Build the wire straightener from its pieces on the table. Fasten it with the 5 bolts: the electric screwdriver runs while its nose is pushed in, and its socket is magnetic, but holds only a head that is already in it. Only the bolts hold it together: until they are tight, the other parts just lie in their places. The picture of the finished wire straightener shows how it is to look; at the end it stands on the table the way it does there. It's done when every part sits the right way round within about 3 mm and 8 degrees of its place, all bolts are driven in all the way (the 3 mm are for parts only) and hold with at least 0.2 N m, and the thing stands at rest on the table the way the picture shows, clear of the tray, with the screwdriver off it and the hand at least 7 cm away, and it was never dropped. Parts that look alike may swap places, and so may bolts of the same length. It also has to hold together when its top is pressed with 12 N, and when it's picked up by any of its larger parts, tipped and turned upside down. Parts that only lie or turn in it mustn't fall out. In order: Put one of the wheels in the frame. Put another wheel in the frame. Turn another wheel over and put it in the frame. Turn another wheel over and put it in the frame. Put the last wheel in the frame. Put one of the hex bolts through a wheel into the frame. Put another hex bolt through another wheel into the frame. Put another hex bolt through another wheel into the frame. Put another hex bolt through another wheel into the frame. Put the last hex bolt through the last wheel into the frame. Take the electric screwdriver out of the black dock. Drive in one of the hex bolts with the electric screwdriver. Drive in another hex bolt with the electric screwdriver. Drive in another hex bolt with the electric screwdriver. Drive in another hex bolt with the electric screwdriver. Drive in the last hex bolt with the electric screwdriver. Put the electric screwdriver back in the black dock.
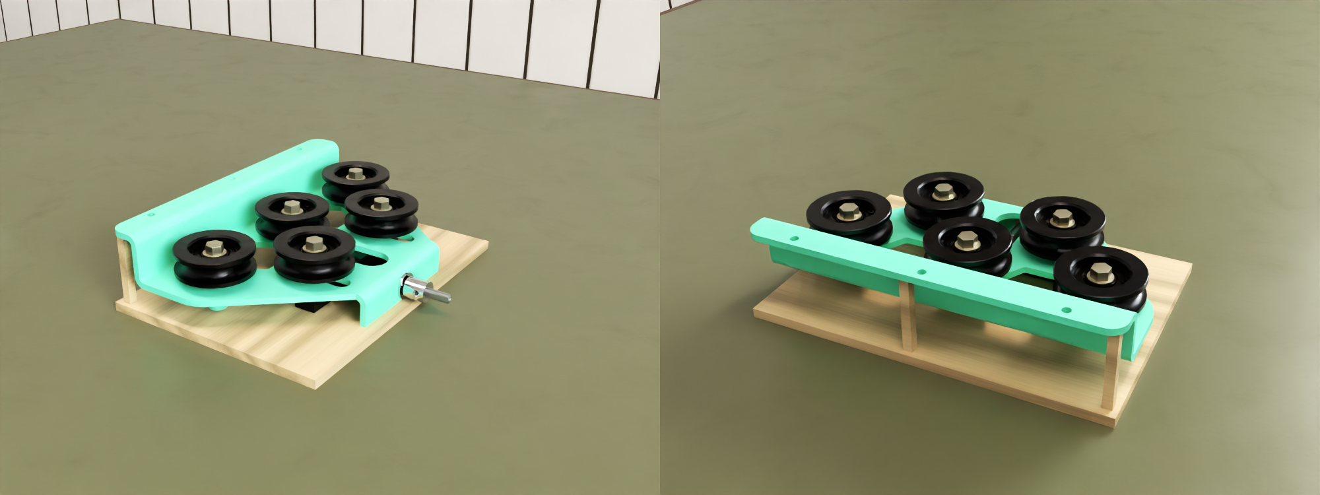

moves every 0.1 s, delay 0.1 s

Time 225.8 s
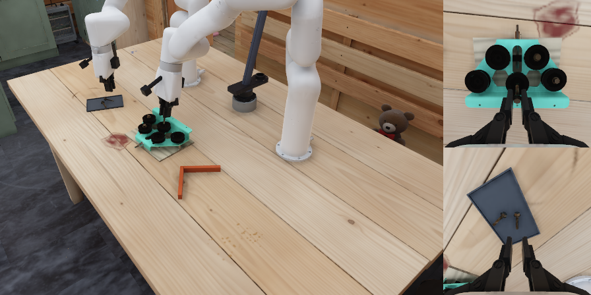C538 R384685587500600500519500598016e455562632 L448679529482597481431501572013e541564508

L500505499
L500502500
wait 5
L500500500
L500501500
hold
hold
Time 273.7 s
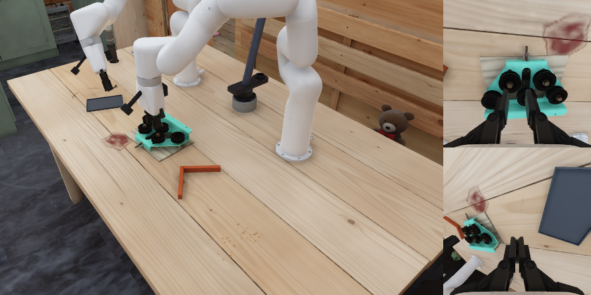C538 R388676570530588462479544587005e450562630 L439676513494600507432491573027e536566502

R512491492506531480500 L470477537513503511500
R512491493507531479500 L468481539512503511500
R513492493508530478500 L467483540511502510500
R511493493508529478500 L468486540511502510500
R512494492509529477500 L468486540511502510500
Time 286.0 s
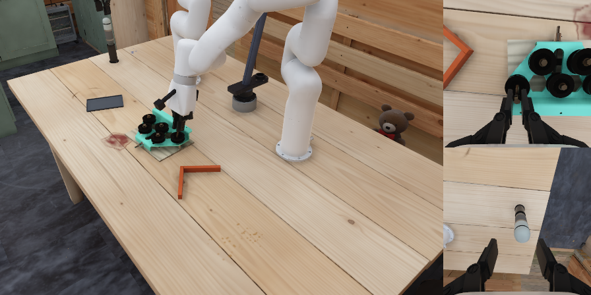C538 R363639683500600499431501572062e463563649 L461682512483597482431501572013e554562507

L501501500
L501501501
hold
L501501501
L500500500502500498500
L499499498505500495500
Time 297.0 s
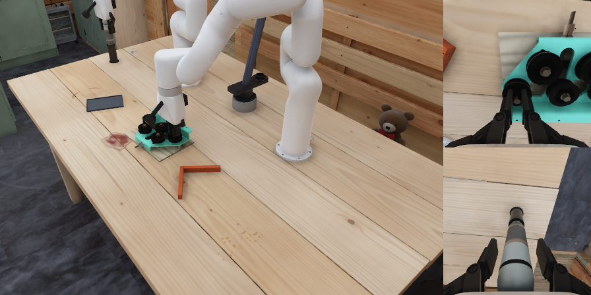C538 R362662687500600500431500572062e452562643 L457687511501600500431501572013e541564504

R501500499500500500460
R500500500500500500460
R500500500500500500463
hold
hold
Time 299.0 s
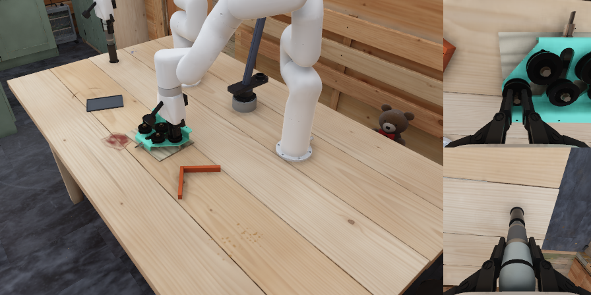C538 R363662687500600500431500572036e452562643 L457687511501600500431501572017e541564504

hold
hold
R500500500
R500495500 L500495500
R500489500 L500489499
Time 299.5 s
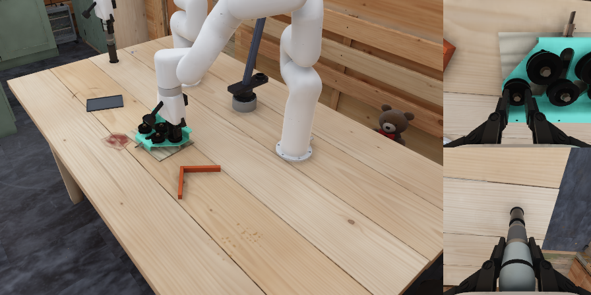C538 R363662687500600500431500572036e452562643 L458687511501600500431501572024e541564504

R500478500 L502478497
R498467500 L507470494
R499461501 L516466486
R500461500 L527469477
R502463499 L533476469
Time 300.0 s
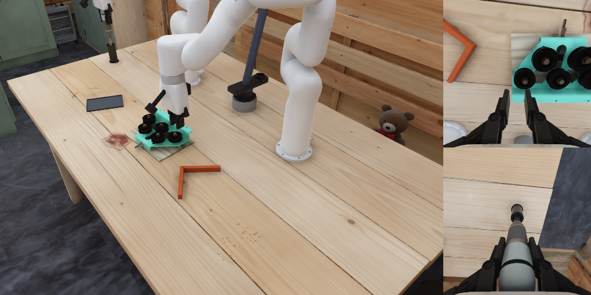C538 R363649686500600500431500572036e459563647 L462674507500600500431500572024e552562505

R502463497e511502508 L535482467
R506466485499500499500 L538487464e540504511
R513474468498500498500 L537490468
R517485455 L537490467
R519493454499500499500 L537489467
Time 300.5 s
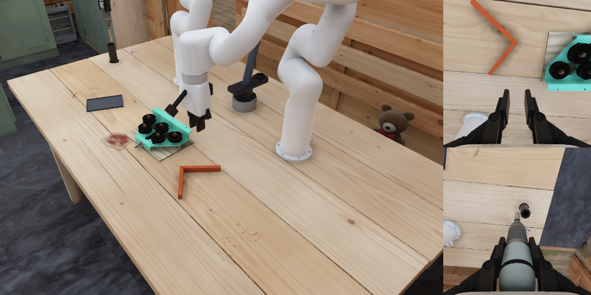C538 R367633677501600499431502572036e468564652 L481666490500600500431500572024e575563510

R521500451498500498500 L537488465
R522501448498500498500 L537488464
R523500448498500498500 L535490467
R522499450 L531492472
R522498450498499499500 L525494479
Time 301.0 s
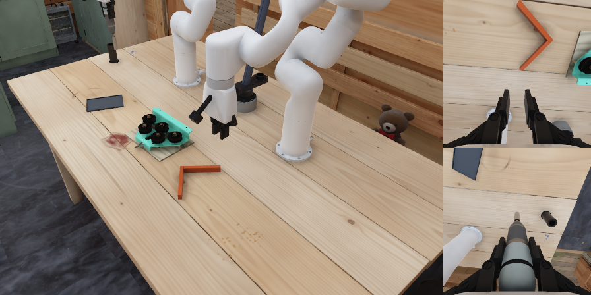C538 R378633652504600497431505573036e481568655 L499660472500600500431500572024e590568516

R523500451498499498500 L515496486
R523500450498500498500 L508498493
R522500451498500498500 L502499497500500500500
R522500450
R522500451498500499500e502504507 L500500500
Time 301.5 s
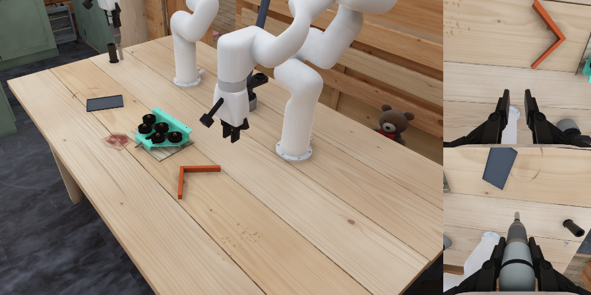C538 R389634626506600494431508572036e488572658 L505658467500600501431500572024e594571519

R523501450498500499500
R522502453498500498500
R522502453
R521502452498500498500
R520500452
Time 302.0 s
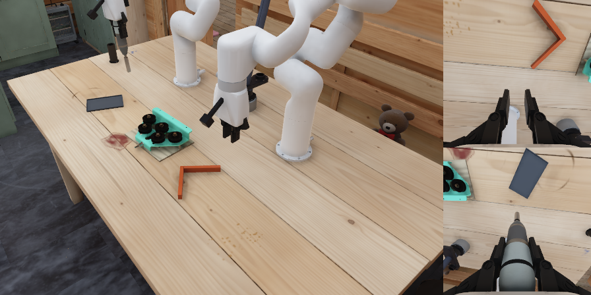C538 R400635603508599493431511572036e488573660 L505658467500600500431500572024e594571519

R520500452498500498500
R521500449498500499500
R521501451498500499500
R521500450498500499500
R521501450498500498500
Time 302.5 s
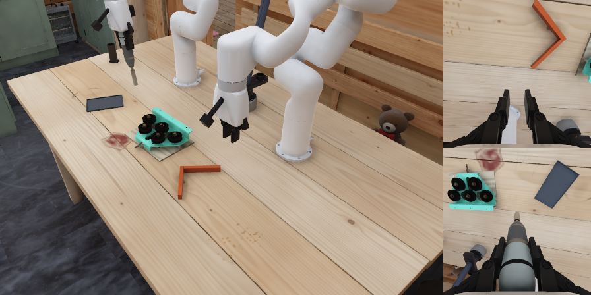C538 R412636574511599490432515572036e482569657 L505658467500600500431500572024e594571519

R520502451498500498500
R519503454497500499500
R517505460
R514509468498500499500
R509514478
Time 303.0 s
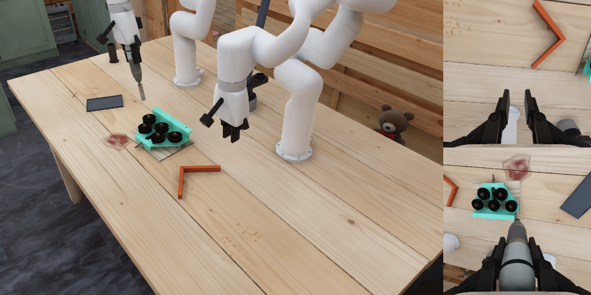C538 R422639551513598488432518571036e473564648 L505658467500600500431500572024e594571519

R507519486
R503519493
R501515497
R499508500
hold
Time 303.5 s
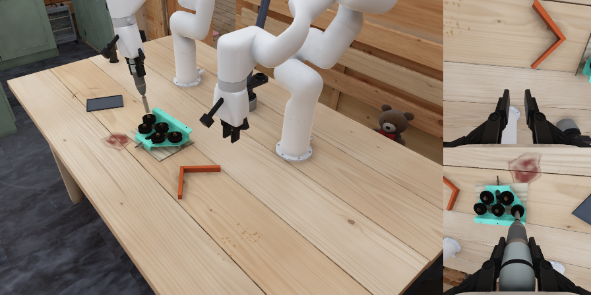C538 R425647545514598487432519571036e470563643 L505658467500600500431500572024e594571519

R499499500
hold
hold
hold
hold
R500499500
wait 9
R500502500
R501505500
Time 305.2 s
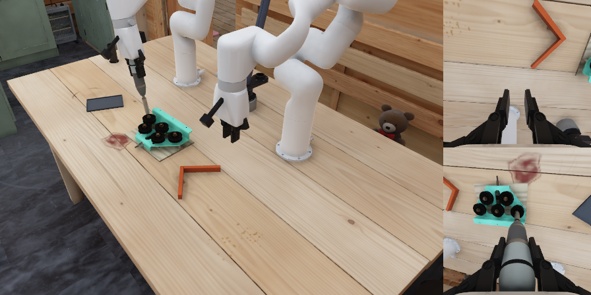C538 R425648545514598486432519571036e470563643 L505658467500600500431500572024e594571519

R501507500
R501504500
hold
hold
hold
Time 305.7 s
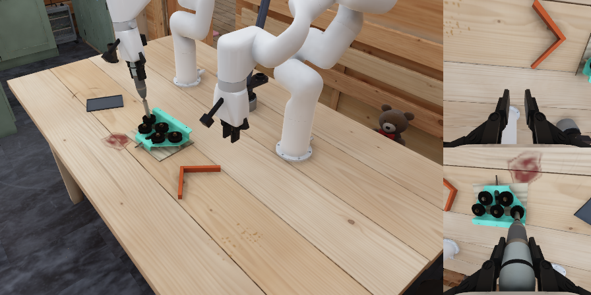C538 R425651545514598486432519571036e469563643 L505658467500600500431500572024e594571519

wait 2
R499500500
hold
R500501499
R502501499
R503501499
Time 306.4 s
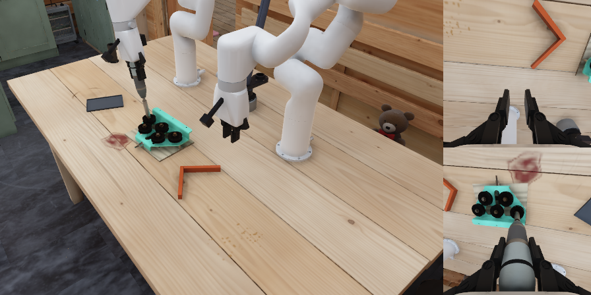C538 R425651545514598486432520571036e469563643 L505658467500600500431500572024e594571519

R503501499
R502501498
R502501498
R502500498
R504500498502500502500
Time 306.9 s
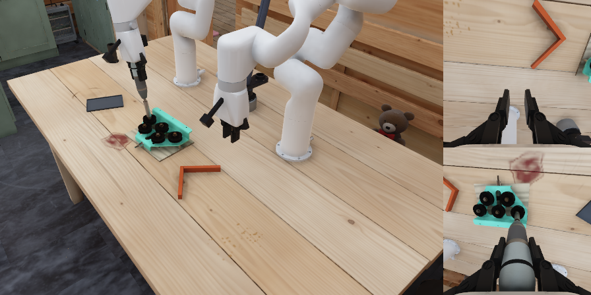C538 R426651544514598486432520571036e469563642 L505658467500600500431500572024e594571519

R506499496504500504500
R508499494506500506500
R507500493507500506500
R507501493507500506500
R506501493507500505500
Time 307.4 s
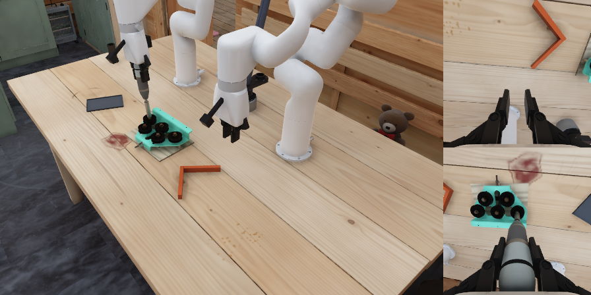C538 R429650542506600493431510572036e469562640 L505658467500600500431500572024e594571519

R505501496505500504500
R503501499503500503500
R502501500502500502500
hold
R500502500
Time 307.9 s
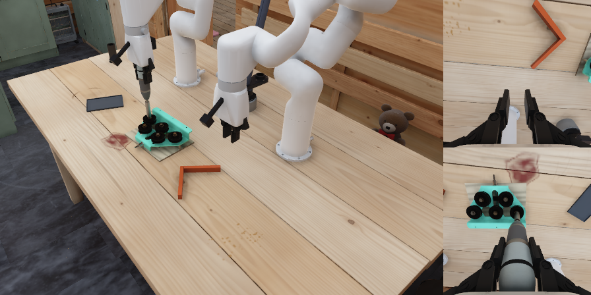C538 R431650539500600499431501572036e467562637 L505658467500600500431500572024e594571519

hold
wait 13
R500503500
R501505500
R501505500
R501505501
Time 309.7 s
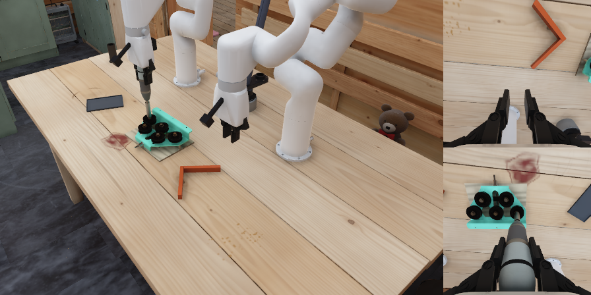C538 R431651539500600499431500572036e467562636 L505658467500600500431500572024e594571519

R501505502
R501505502
R501506502
hold
R500505502
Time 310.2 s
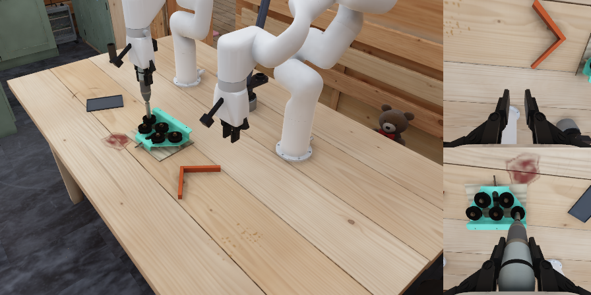C538 R432652539499600500431499572036e467562637 L505658467500600500431500572024e594571519

R500504501
R500505502
R500505502
R499505503
R499505503
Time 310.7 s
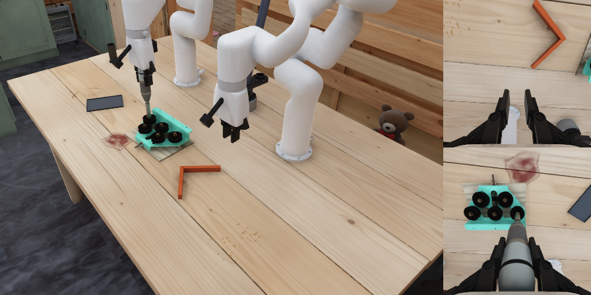C538 R431652539499600500431499572036e467562636 L505658467500600500431500572024e594571519

R499505503
R499506503
hold
hold
R500505502
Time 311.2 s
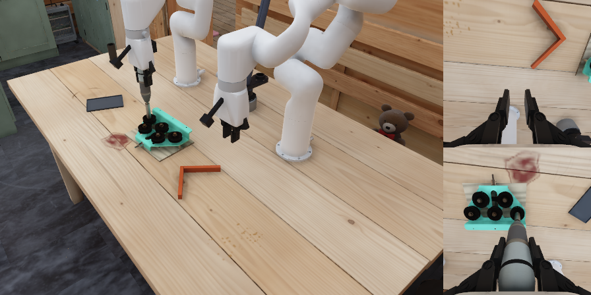C538 R431653540500600499431501572036e467562637 L505658467500600500431500572024e594571519

R500506502
hold
R500506502
hold
R500506503
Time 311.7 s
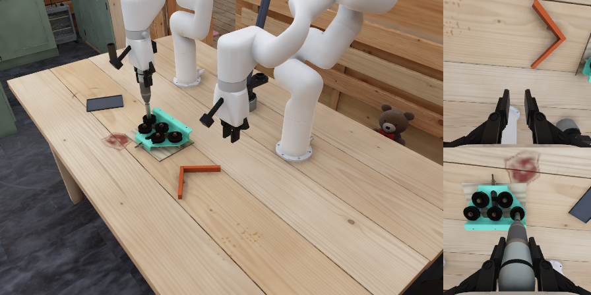C538 R431653540500600499431500572036e467562636 L505658467500600500431500572024e594571519

R500506503
hold
R500506502
R500506502
R500506502
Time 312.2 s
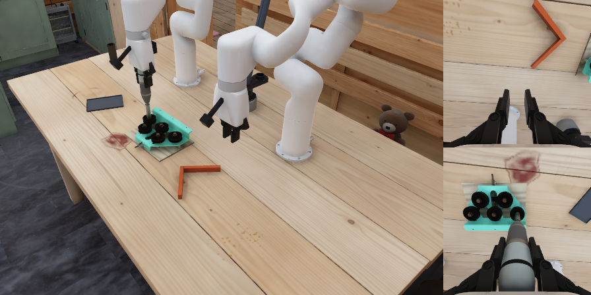C538 R431654540500600499431500572036e467562636 L505658467500600500431500572024e594571519

hold
R500506503
R500507503
hold
hold
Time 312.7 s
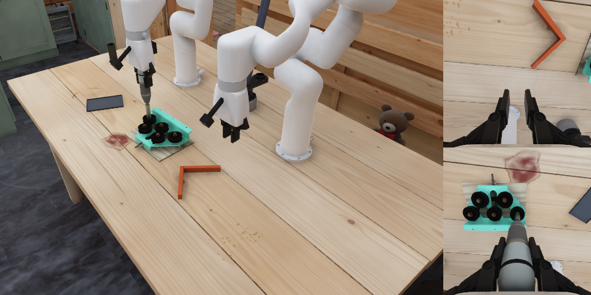C538 R431654540500600499431500572036e467562636 L505658467500600500431500572024e594571519

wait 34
R500505503
R500500502
R500492501500500499500
R502482497498500496500
R508478492494500493500
R518481481491500490500
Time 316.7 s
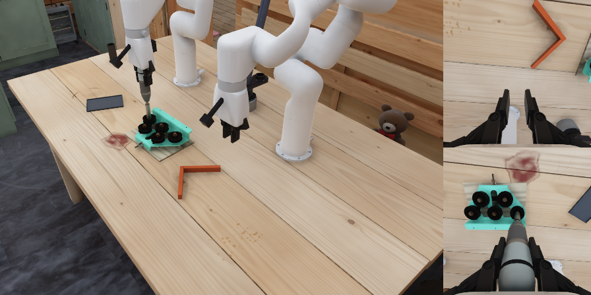C538 R431652540501600499431502572036e467562637 L505658467500600500431500572024e594571519

R519495480492500491500
R515503485494500494500
R507503492
R502501497498500499500
hold
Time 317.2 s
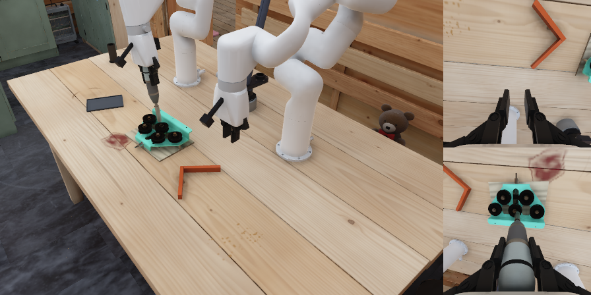C538 R438649533513598488432517571036e467562637 L505658467500600500431500572024e594571519

hold
hold
hold
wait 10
R500500499
R501502497
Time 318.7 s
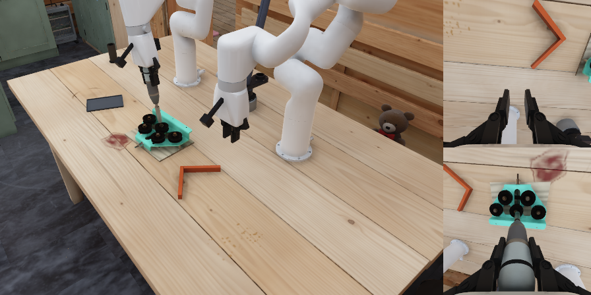C538 R438649532513598487432518571036e466562637 L505658467500600500431500572024e594571519

R502503496
R501503497
hold
R500500500
hold
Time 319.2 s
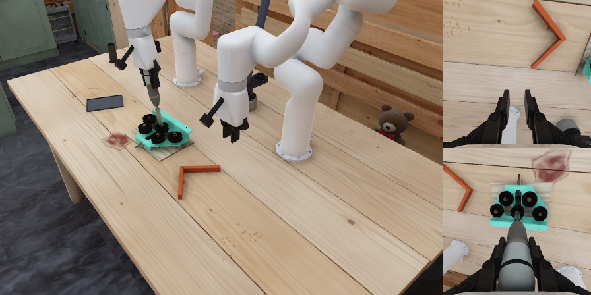C538 R439651531514598487432519571036e466562636 L505658467500600500431500572024e594571519

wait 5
R500500500
R501501499
R502501498
R503501498
R503501498
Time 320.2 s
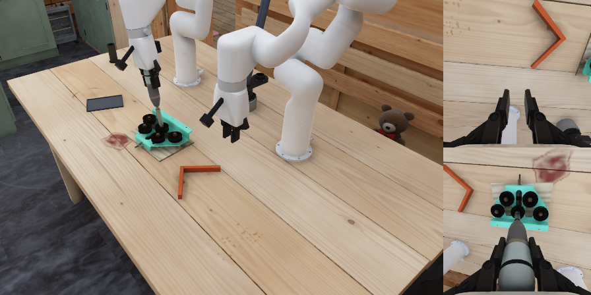C538 R439651530513598487432519571036e465562636 L505658467500600500431500572024e594571519

R502500499
R501500499
R502500497502500501500
R504500496503500503500
R506499495505500505500
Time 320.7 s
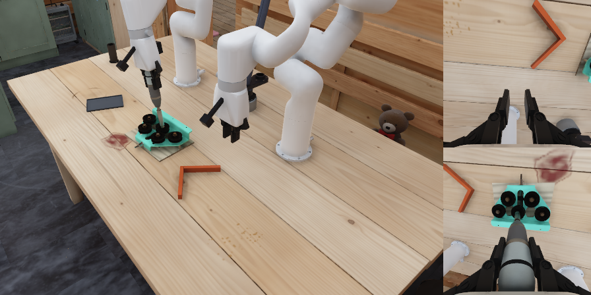C538 R441651529513599488432517571036e465562635 L505658467500600500431500572024e594571519

R507500494506500506500
R508500494506500507500
R507501494506500506500
R505501495505500505500
R503501496504500503500
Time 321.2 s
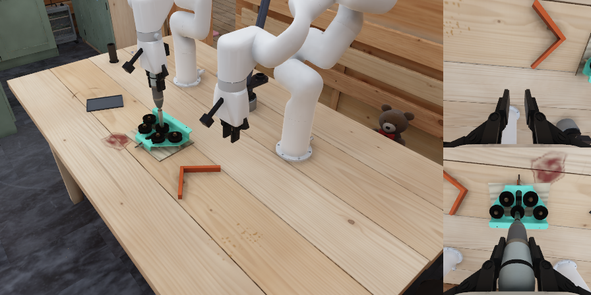C538 R444650526502600498431503572036e463562630 L505658467500600500431500572024e594571519

R502501499502500502500
hold
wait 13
R499502501
R500503500
R500505500
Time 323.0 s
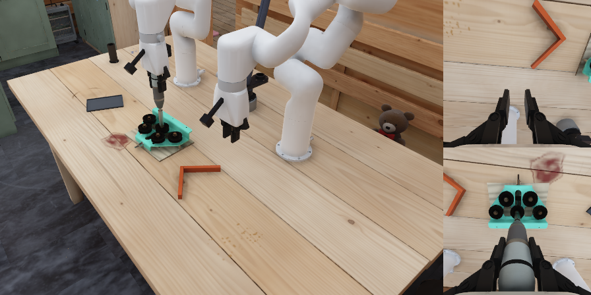C538 R445650525500600500431500572036e462562628 L505658467500600500431500572024e594571519

hold
R500505501
R500505502
hold
R501506503
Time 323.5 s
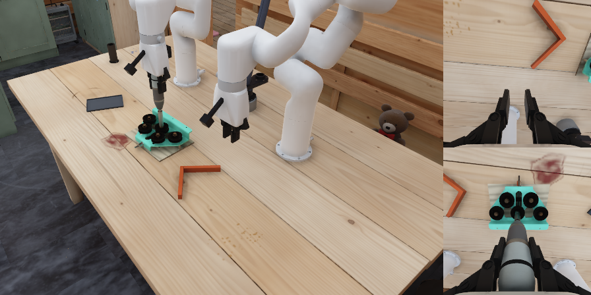C538 R445651525500600499431501572036e462562627 L505658467500600500431500572024e594571519

hold
R501506502
hold
R500504500
R499504501
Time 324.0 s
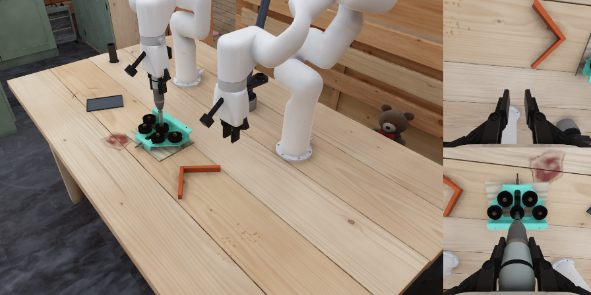C538 R445652525499600501431499572036e461562627 L505658467500600500431500572024e594571519

R499505502
R499505502
R499505502
R499505502
hold
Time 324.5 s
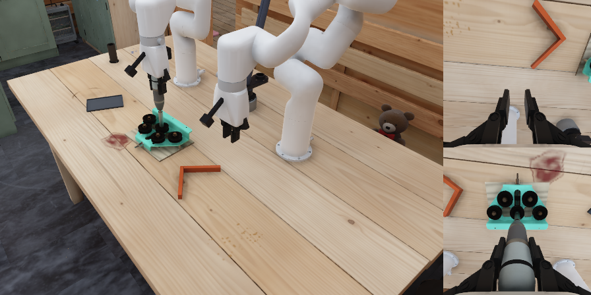C538 R445653526500600500430500572036e462562627 L505658467500600500431500572024e594571519

R499505502
hold
R499506501
hold
hold
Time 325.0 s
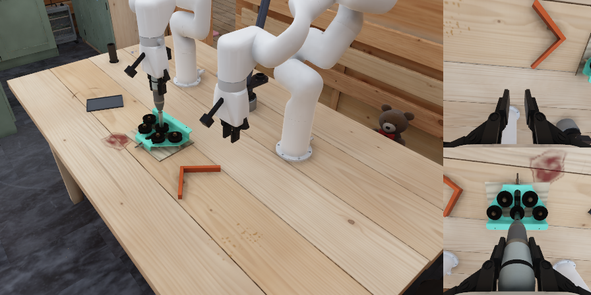C538 R445653526500600500430500572036e462562627 L505658467500600500431500572024e594571519

hold
R500505502
R500506502
hold
hold
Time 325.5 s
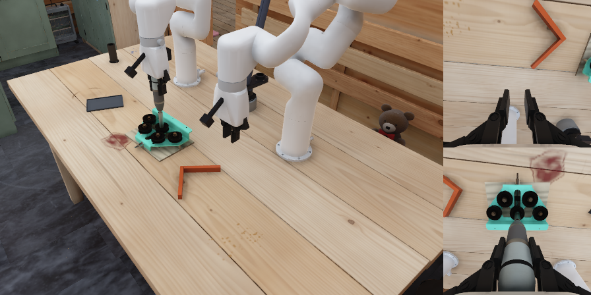C538 R445653526500600500431500572036e462562627 L505658467500600500431500572024e594571519

R499506501
hold
hold
R500507502
R500506502
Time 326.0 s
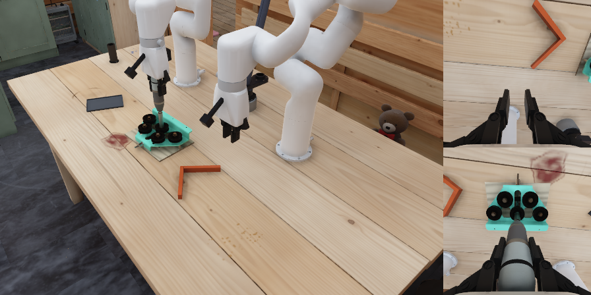C538 R445654526500600500430500571036e461562627 L505658467500600500431500572024e594571519

hold
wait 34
R500502502
R500496501
R503486498498500498500
R507479494495500495500
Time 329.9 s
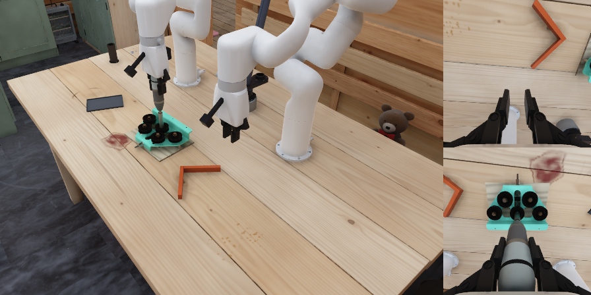C538 R445653526500600499431500572036e462562628 L505658467500600500431500572024e594571519

R516478484492500491500
R522489477490500490500
R516503483493500493500
R510504490496500496500
R503502495
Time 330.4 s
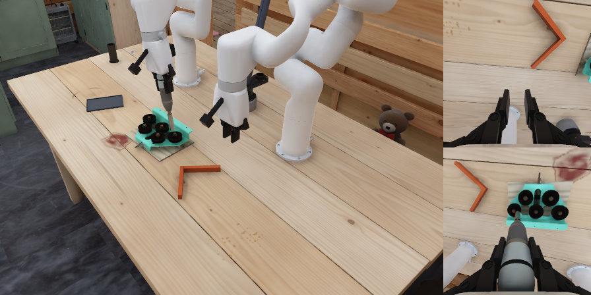C538 R452649519512599488432517571036e462562628 L505658467500600500431500572024e594571519

hold
R500498499499500500500
hold
hold
hold
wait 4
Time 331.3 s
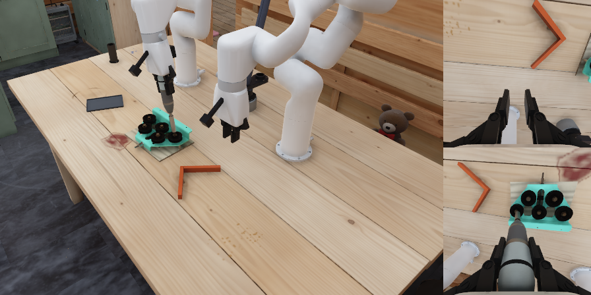C538 R453649518513598487432519571036e462562628 L505658467500600500431500572024e594571519

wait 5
R500499499
R500501497
R500502497
R501502498
hold
R500500500
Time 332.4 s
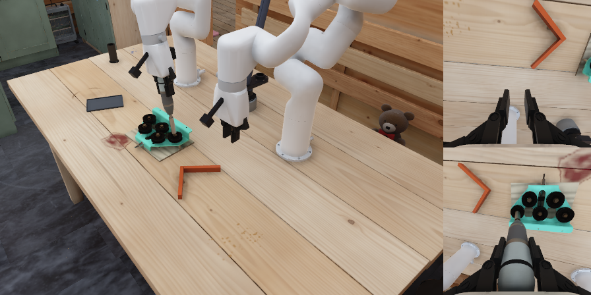C538 R453650517513598487432519571036e461562627 L505658467500600500431500572024e594571519

hold
hold
hold
hold
R500499499
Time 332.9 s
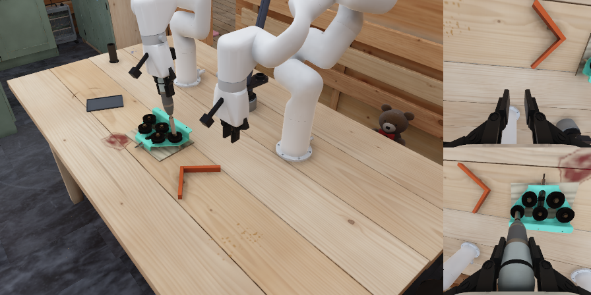C538 R453651517513598487432519571036e461562627 L505658467500600500431500572024e594571519

R501500499
R501501499
R502502499
R502502498
R502502498
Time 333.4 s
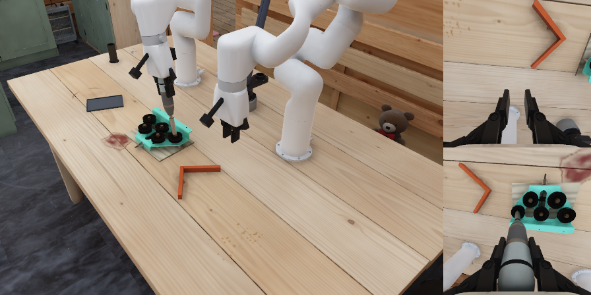C538 R453651516514598487432519571036e461562626 L505658467500600500431500572024e594571519

R502501499
R502501499
R503500499501500502500
R505500497503500504500
R505499495505500505500
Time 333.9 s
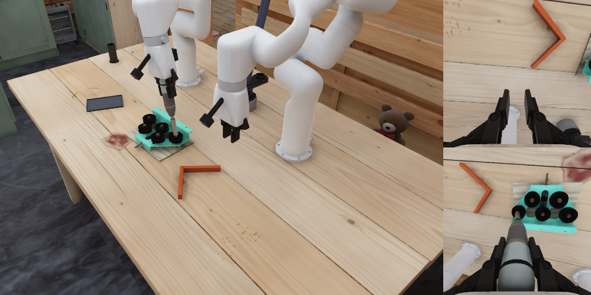C538 R454651515512598487432518571036e460562625 L505658467500600500431500572024e594571519

R506500494506500506500
R506501494506500506500
R509501494506500507500
R506501495505500506500
R504501497503500504500
